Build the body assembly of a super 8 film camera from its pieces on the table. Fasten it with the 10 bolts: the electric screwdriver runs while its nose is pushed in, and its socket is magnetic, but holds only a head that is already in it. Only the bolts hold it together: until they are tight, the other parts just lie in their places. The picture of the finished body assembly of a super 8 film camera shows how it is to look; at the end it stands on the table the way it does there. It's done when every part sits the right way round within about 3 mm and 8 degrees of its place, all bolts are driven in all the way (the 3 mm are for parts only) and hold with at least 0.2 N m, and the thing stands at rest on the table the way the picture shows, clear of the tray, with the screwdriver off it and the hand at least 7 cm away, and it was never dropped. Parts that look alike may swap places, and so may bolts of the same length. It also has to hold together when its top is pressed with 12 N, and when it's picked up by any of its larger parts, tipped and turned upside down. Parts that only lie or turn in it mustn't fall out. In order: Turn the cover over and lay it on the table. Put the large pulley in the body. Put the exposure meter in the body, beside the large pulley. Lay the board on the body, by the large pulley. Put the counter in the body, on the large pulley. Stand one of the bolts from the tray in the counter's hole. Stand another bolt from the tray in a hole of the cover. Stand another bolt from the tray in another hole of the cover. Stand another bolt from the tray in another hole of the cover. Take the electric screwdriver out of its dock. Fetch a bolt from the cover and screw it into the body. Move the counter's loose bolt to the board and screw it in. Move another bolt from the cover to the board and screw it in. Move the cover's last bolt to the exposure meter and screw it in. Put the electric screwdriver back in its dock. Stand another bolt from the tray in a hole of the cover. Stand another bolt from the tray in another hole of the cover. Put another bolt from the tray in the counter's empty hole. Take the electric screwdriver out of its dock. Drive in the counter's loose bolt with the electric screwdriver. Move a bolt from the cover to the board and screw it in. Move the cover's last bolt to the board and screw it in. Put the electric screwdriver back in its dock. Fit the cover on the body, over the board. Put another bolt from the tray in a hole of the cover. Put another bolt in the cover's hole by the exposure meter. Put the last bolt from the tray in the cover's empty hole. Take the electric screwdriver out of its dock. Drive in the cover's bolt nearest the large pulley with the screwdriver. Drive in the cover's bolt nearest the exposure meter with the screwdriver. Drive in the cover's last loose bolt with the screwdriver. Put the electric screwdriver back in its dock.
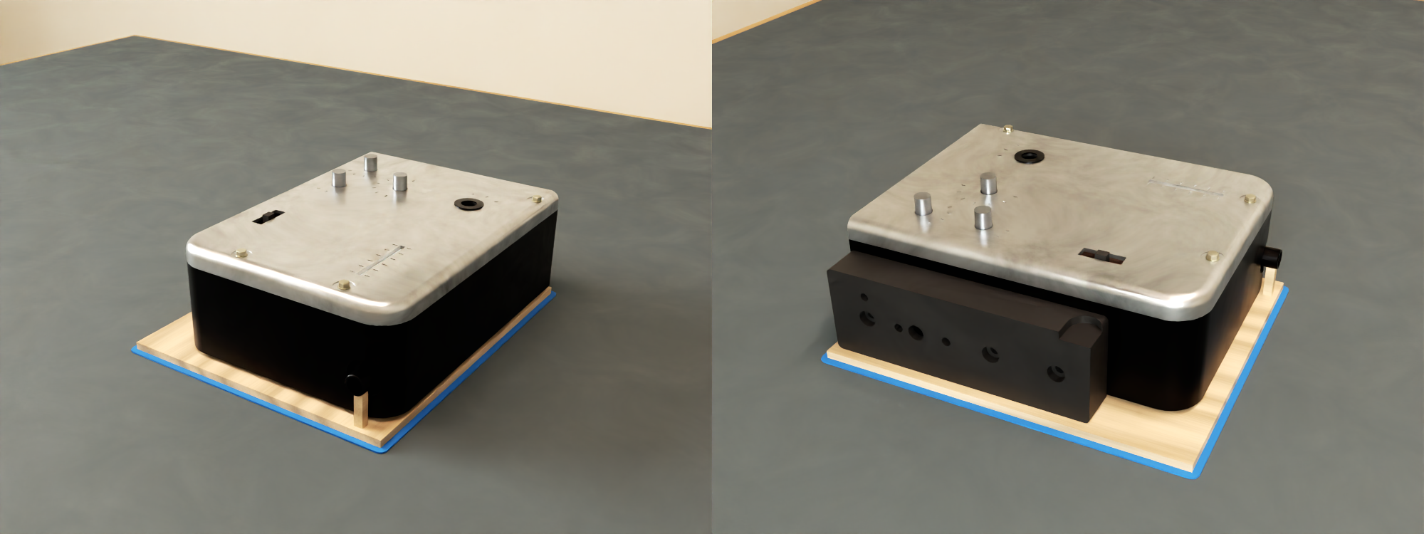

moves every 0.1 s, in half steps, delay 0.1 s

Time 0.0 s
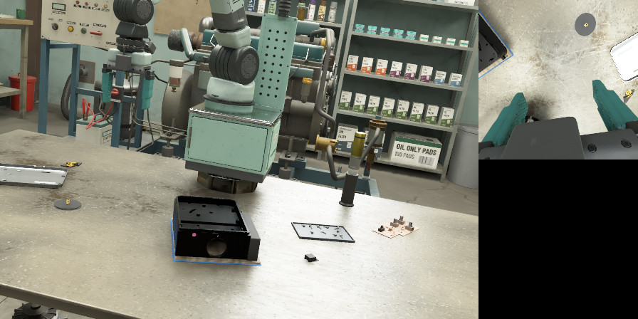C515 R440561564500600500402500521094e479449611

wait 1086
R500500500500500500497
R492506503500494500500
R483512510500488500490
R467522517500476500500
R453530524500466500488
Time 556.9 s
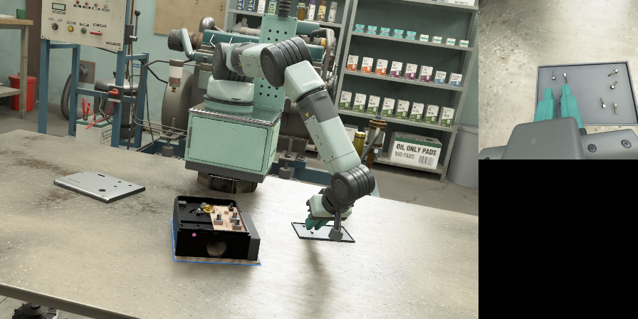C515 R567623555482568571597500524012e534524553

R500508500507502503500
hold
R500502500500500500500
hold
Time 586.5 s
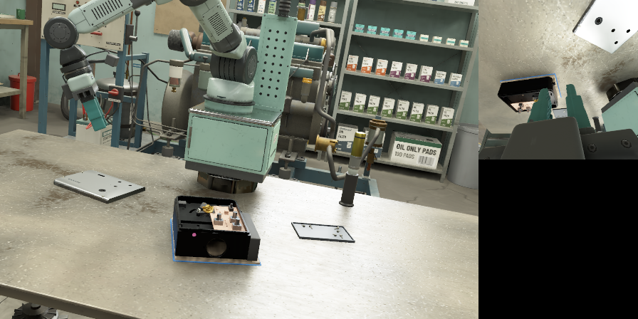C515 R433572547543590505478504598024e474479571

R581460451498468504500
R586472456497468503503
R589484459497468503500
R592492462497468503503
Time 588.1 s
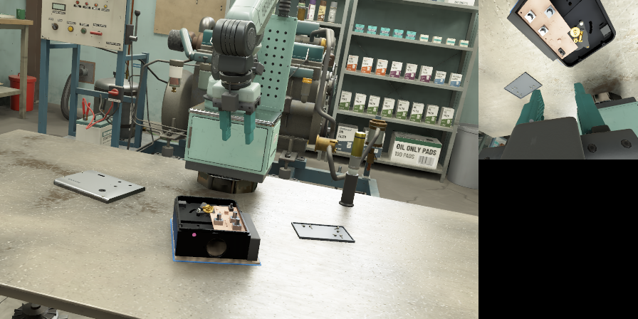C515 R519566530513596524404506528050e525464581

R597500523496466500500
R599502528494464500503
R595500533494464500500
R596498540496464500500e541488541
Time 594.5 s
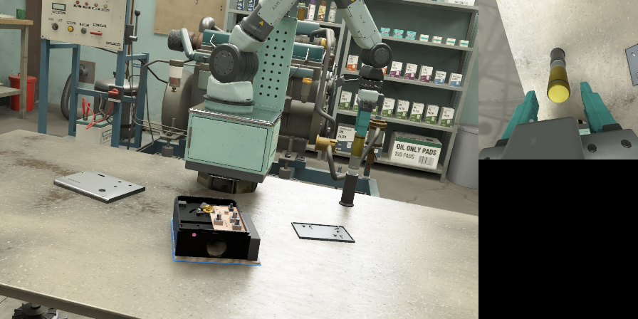C515 R605572624500600500485500401054e549456617

R501562498
R497560501500500500497
R497550501
R500538500
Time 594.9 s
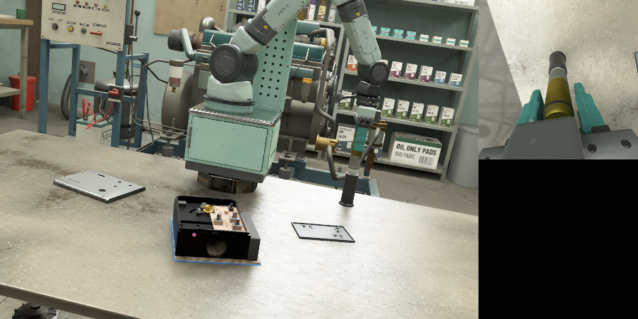C515 R605585624499600500485500401045e558462615

R502522501
R500512500
R500504500
R500502500500500500503
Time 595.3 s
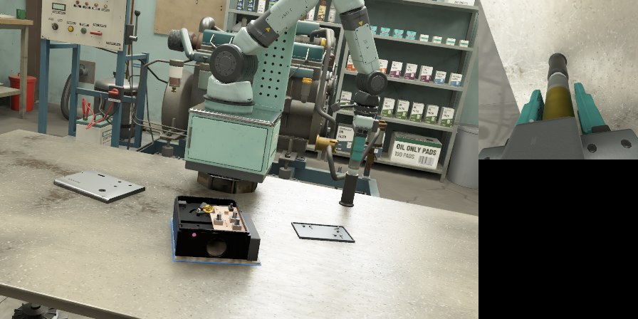C515 R605590624500600500485500401045e560464615

hold
hold
R500498500500500500496
hold
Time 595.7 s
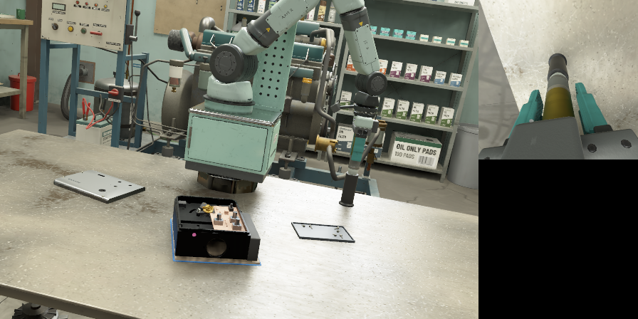C515 R605590624500600500485500401048e560464615

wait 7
R500500500500500500460
R500500500500500500460
R500500500500500500460
hold
hold
hold
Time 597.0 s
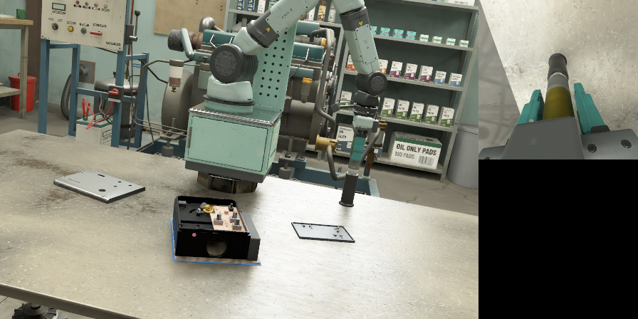C515 R605590624500600500485500401034e560464615

R500500500500500500490
R500500500500500500490
R500500500500500500490
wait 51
R500498500
R498490499
R498474499
R500456500
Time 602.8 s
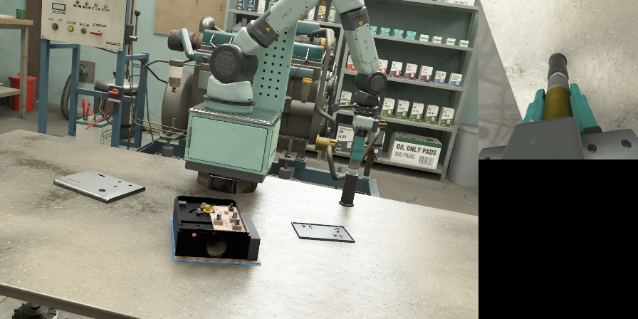C515 R605588624499600500485500401034e558462615

R502440501
R502426501
R503418499
R502414494
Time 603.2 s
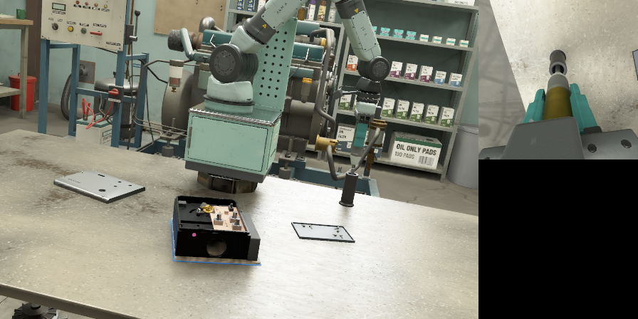C515 R605575624500600500485500401034e549456617

R498422484500504500500
R494434472500508500500
R488456452500514500500
R483476432500518500500
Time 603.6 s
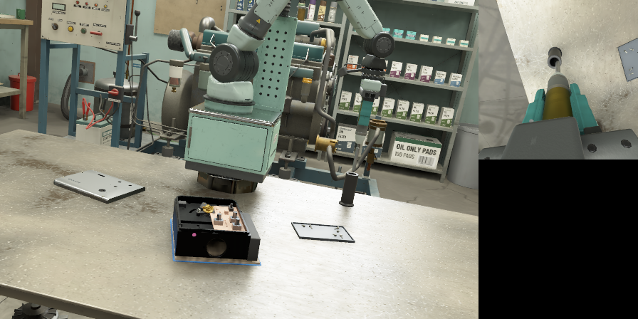C515 R604559618500600500479500402034e539451618

R477490415500524500500
R471498408500528500500
R463502402500530500500
R458504404500530500500
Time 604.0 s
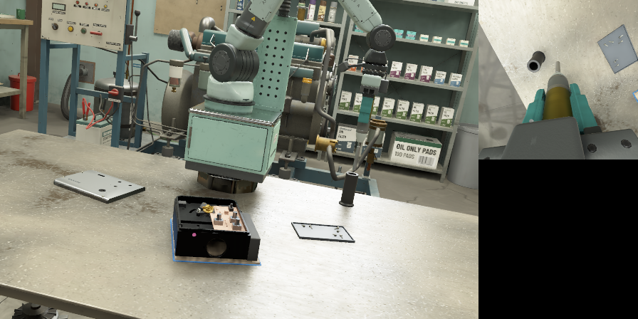C515 R599558601500600501463501407034e535450613

R451506404498530499500
R449508409498530499500
R446508412500530500500
R441506417499528502500
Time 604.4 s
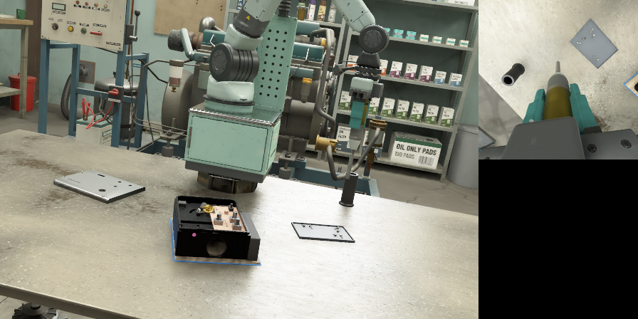C515 R589560581501600501443501418034e530450608

R432506418499530502500
R429506425500530500500
R424506427500530500500
R419506429500528500500
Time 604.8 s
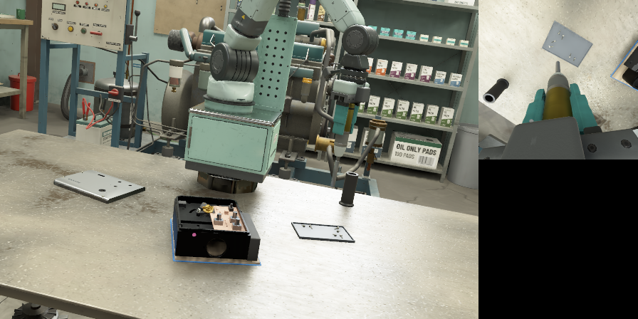C515 R574562563500600501426501432034e525451603

R414506436500528500500
R410506441500530500500
R410504445497530501500
R409504449497528501500
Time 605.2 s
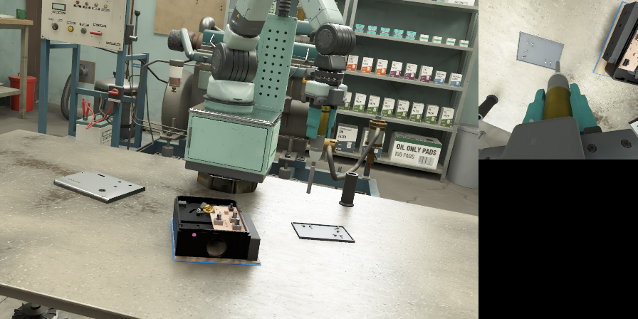C515 R555564550500600501413501450034e519451599

R404504455500528500500
R401506461500528500500
R397506466500530500500
R399506471500530500500
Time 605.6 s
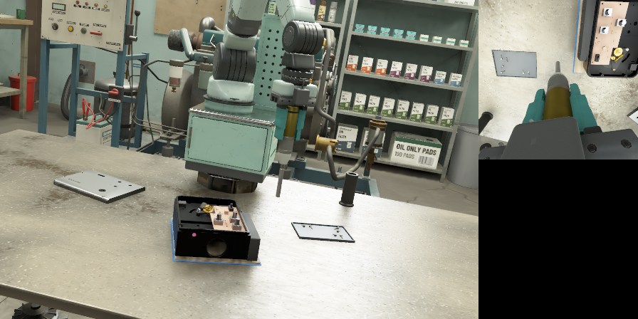C515 R532565539501600500404501473034e512452596

R399506477500530500500
R397506481499530502500
R394506488499528502500
R394504495500528500500
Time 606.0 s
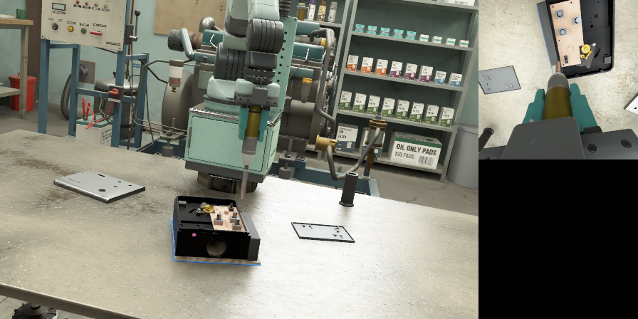C515 R512567535500600500400500492034e505452595

R395504502500528500500
R396506504500528500500
R396510511500528500500
R394510514500530500500
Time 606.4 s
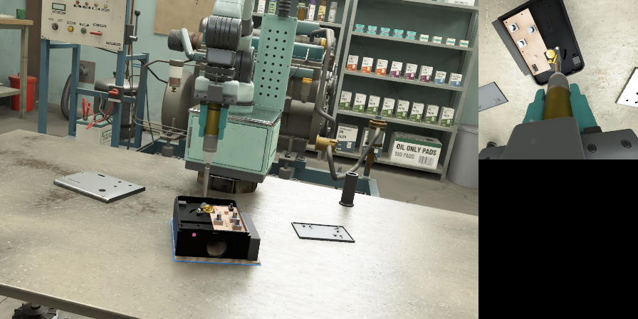C515 R489569536501600500401501513034e496453594

R401508519501530503500
R402506522499528502500
R401506530500528500500
R402506537500528500500
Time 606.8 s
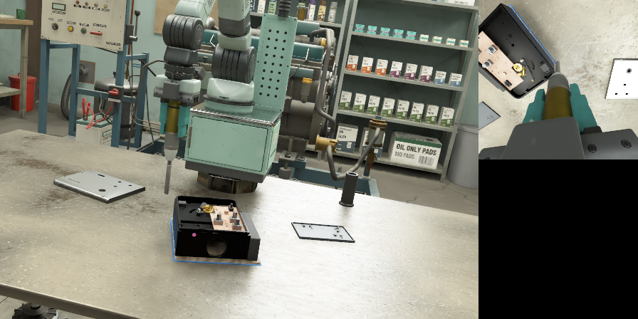C515 R468571540500600500406500534034e488454594

R402506543500530500500
R406504549500530500500
R412502554500528500500
R415502558500528500500
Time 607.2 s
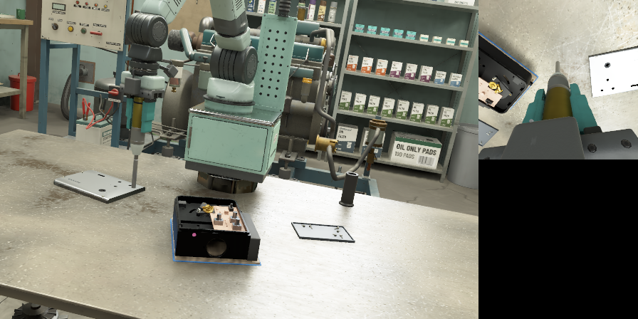C515 R447572550501600500416501554034e480455596

R423506561502526501500
R433514557502522501500
R449526544499518502500
R466536529499512502500
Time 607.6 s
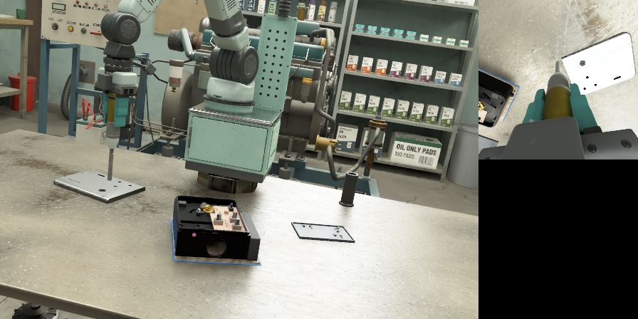C515 R431575562501600500427500568034e472457598

R482538516500506500500
R493536506
R498526499
R501514498
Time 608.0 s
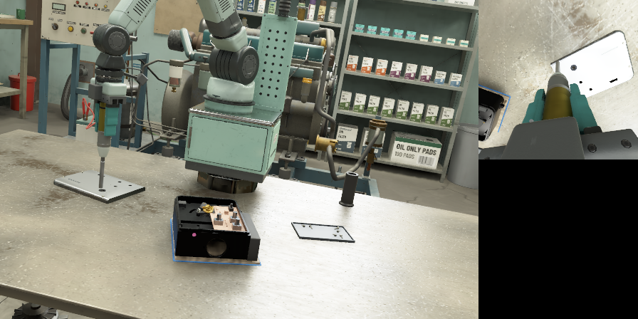C515 R428583565500600500430500571034e468461595

hold
R500500500
hold
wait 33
R503502503
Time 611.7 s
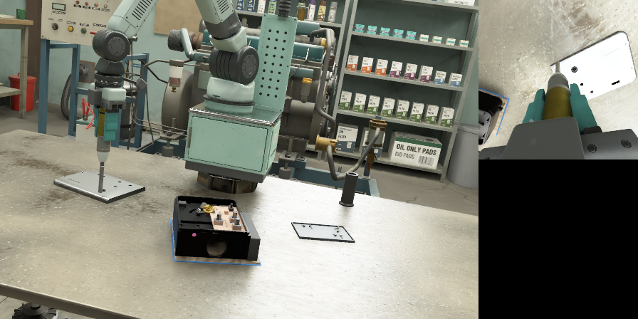C515 R428585565500600500430500571034e467461595

R506506507
R508508508
R506506507
R504506506
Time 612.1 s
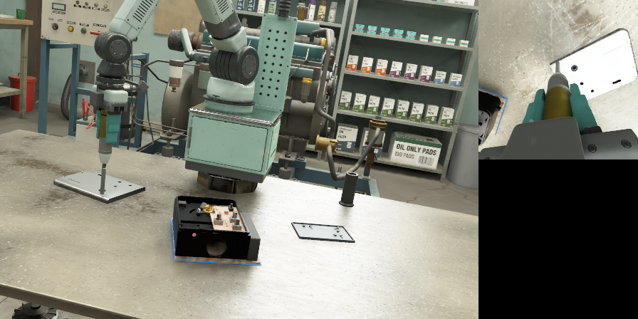C515 R429586566500600500430500571034e467461595

R501506503
R500504500
R500504500
R502504501
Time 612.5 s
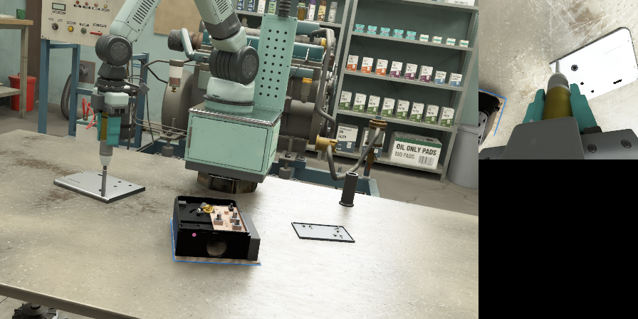C515 R429588566501600500430501571034e466462594

R502508501
R500508500
R500510500
R502510501
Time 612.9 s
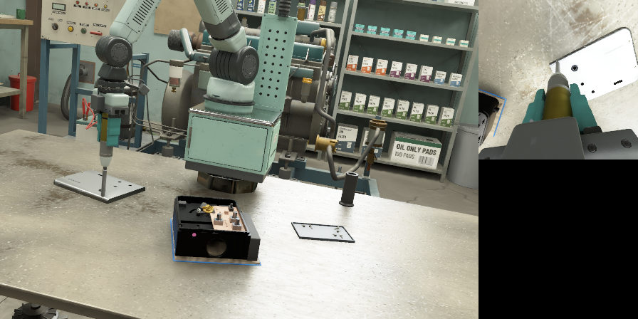C515 R429589566500600500430500571034e466462594

hold
hold
hold
hold
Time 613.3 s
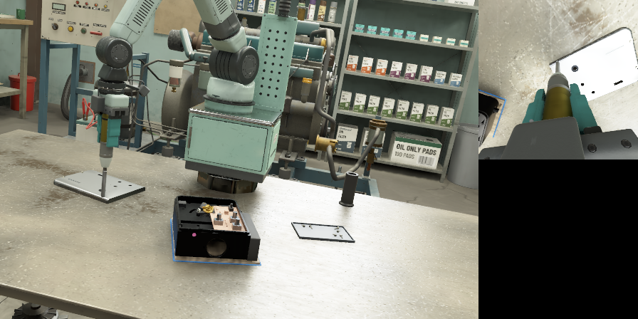C515 R429589566500600500430500571034e466462594

hold
hold
hold
hold
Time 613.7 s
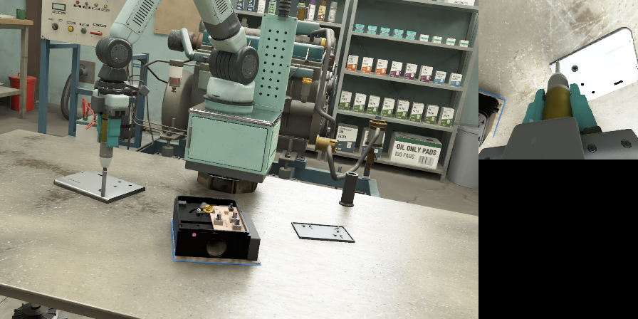C515 R429589566500600500430500571034e466462594

hold
hold
hold
hold
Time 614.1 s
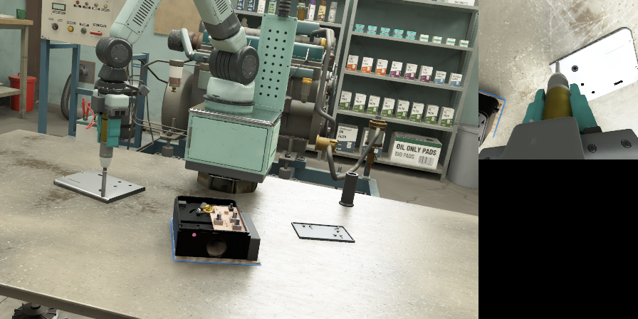C515 R429589566500600500430500571034e466462594

hold
hold
hold
hold
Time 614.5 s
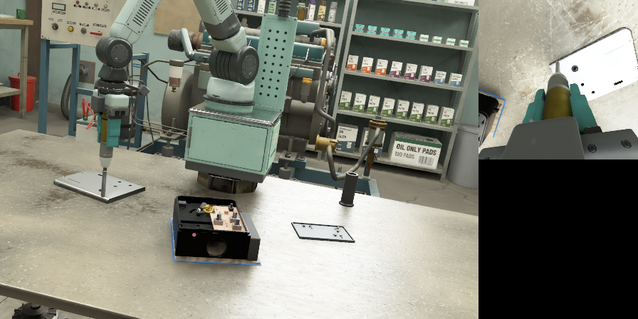C515 R429589566500600500430500571034e466462594

hold
hold
hold
hold
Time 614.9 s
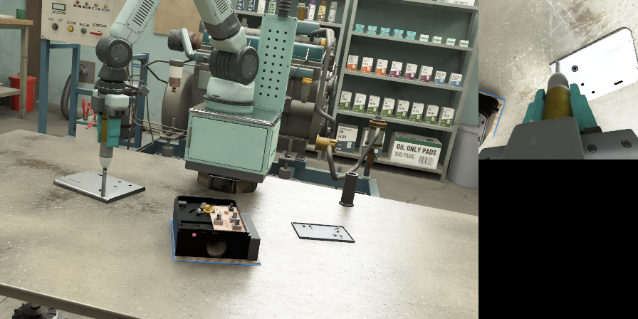C515 R429589566500600500430500571034e466462594

hold
hold
hold
hold
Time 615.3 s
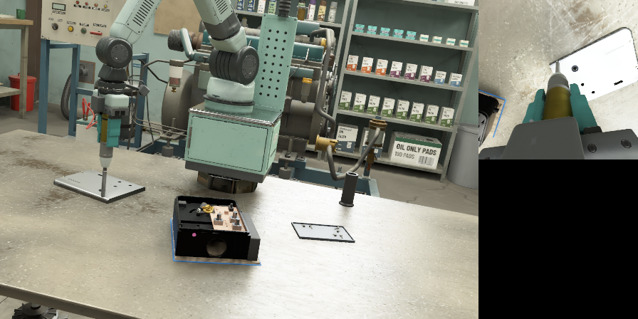C515 R429589566500600500430500571034e466462594

hold
hold
hold
hold
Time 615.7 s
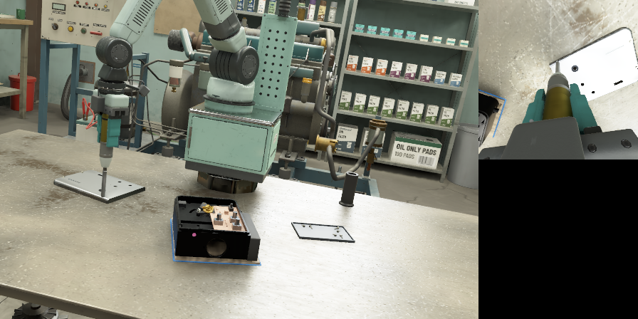C515 R429589566500600500430500571034e466462594

hold
hold
hold
hold
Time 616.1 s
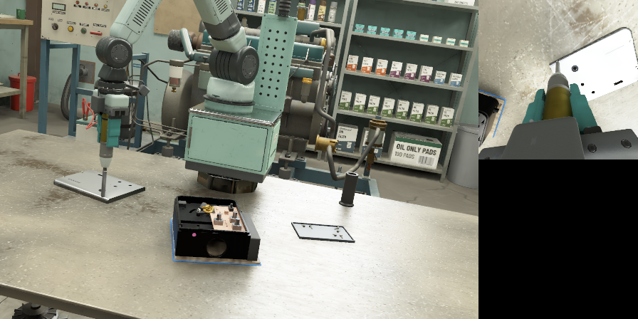C515 R429589566500600500430500571034e466462594

hold
hold
hold
hold
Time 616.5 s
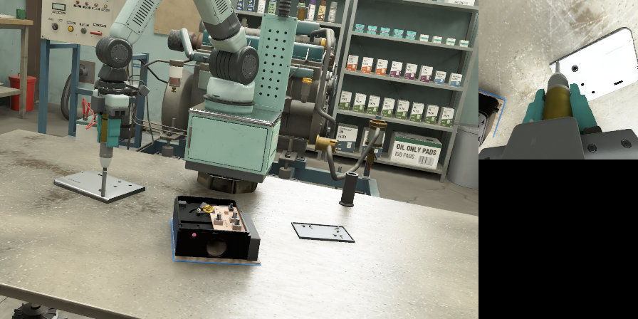C515 R429589566500600500430500571034e466462594

hold
hold
hold
hold
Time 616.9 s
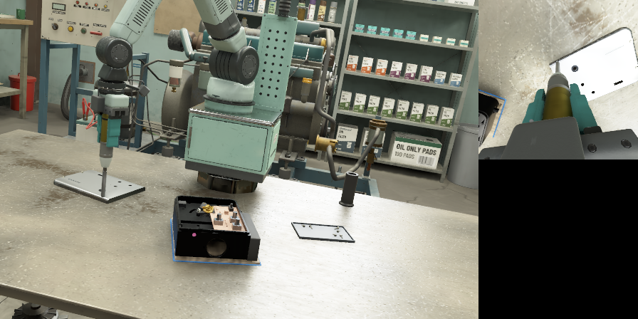C515 R429589566500600500430500571034e466462594

hold
hold
hold
hold
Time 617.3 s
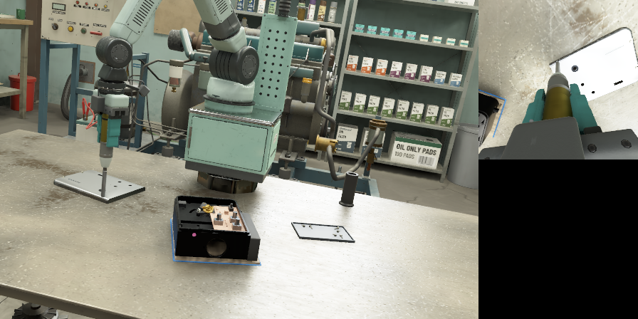C515 R429589566500600500430500571034e466462594

hold
hold
hold
hold
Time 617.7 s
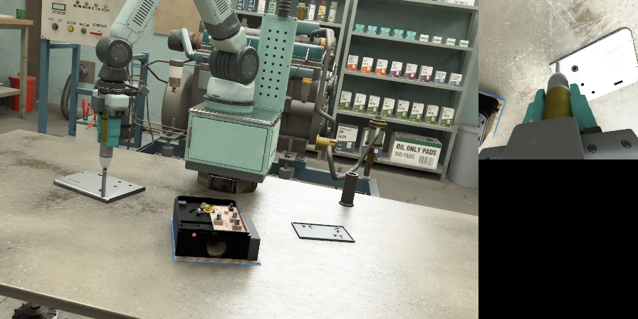C515 R429589566500600500430500571034e466462594

hold
hold
hold
hold
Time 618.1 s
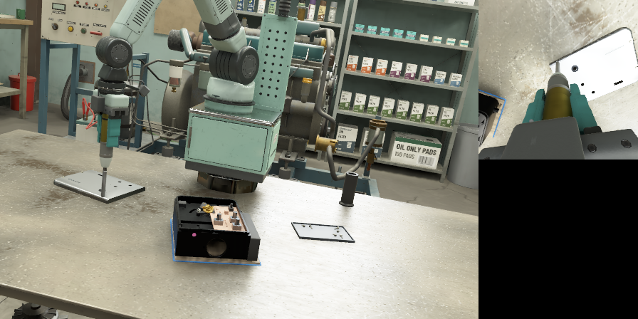C515 R429589566500600500430500571034e466462594

hold
hold
hold
hold
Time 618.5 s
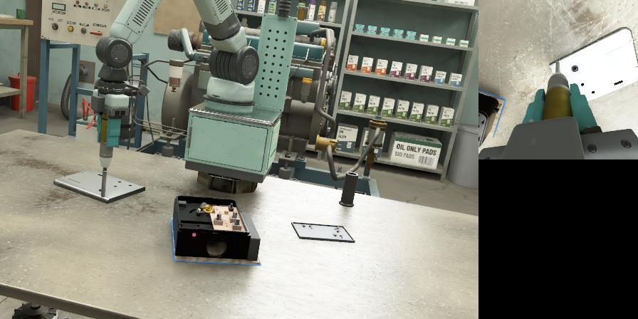C515 R429589566500600500430500571034e466462594

hold
hold
R500502500
R500498500
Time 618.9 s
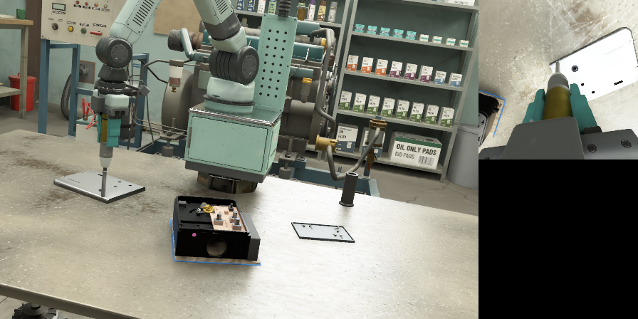C515 R429589566500600500430500571034e466462594

R500494500
R500488500
R500482500
R500472500
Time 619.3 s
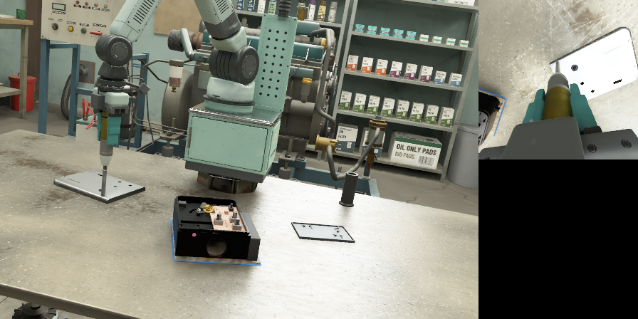C515 R429586566500600500430500571034e467461595

R499464502
R499452502
R500444500
R506438496500498500500
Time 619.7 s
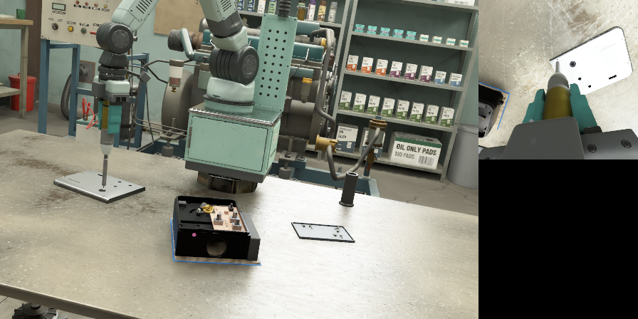C515 R429577567500600500430501571034e471456599

R516440494500494500500
R534452482500490500500
R554468470500484500500
R574482464500476500500
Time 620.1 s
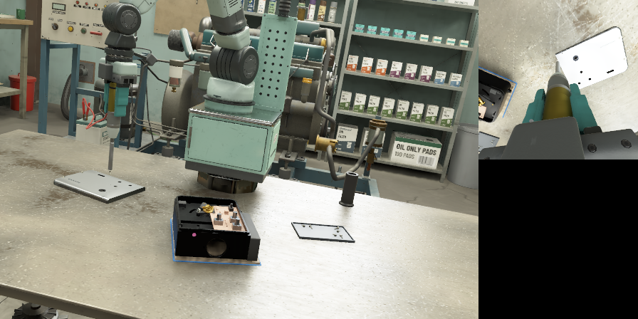C515 R436567563500600500425500566034e479452603

R588490461500472500500
R596496462500470500500
R599498459500470500500
R600498462501470498500
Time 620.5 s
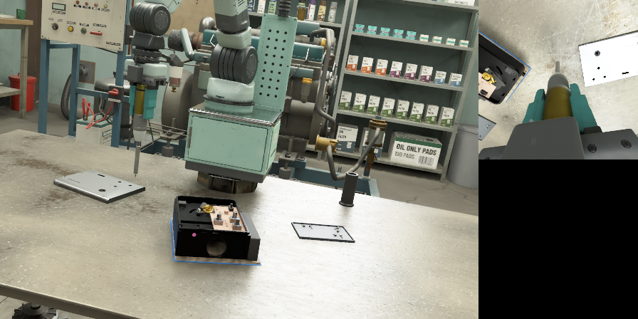C515 R456566555500600500412500547034e487450603

R600498464501470498500
R600498464500470500500
R597498465500470500500
R596500468498470499500
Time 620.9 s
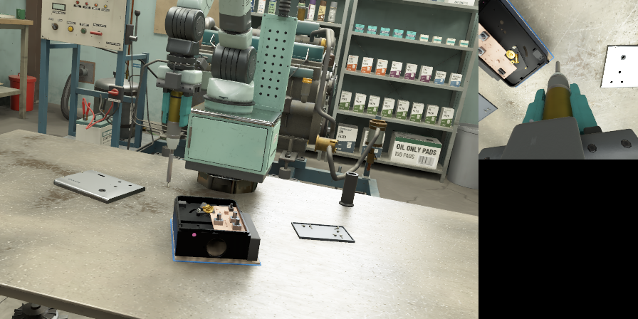C515 R478566547500600500404500527034e494449602

R588504472498472499500
R572508478500478500500
R556510484500484500500
R532510492500490500500
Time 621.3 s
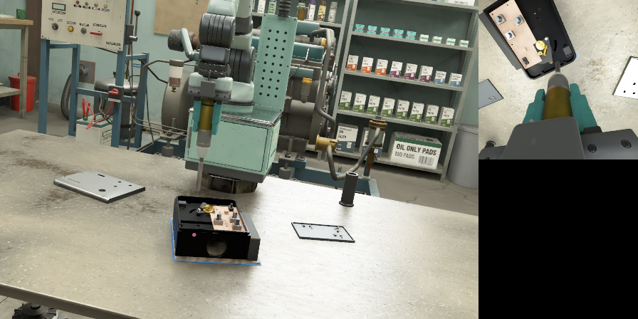C515 R495568542500600500400500509034e499450599

R515508495
R505504498
R503500499
hold
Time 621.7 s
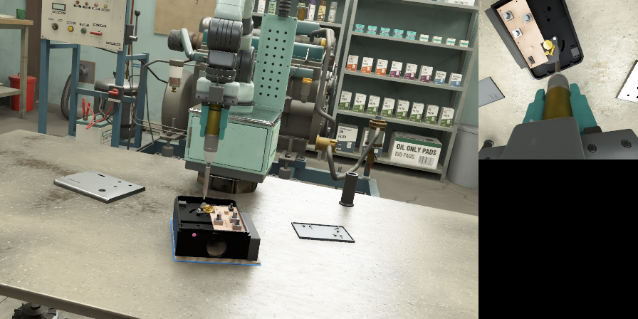C515 R496569542500600500400500508034e499451597

hold
hold
hold
hold
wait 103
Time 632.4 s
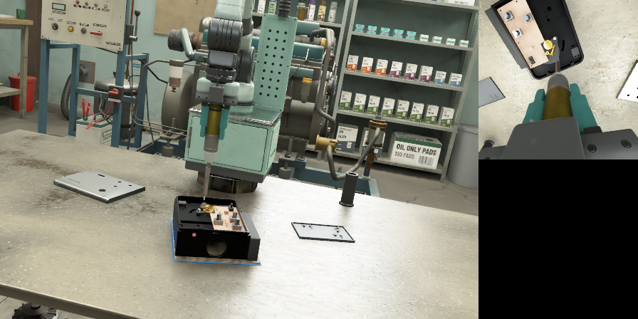C515 R496569542500600500400500508034e499451597

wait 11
R501500503
R500504504
R500506506
R501506507
R502504505
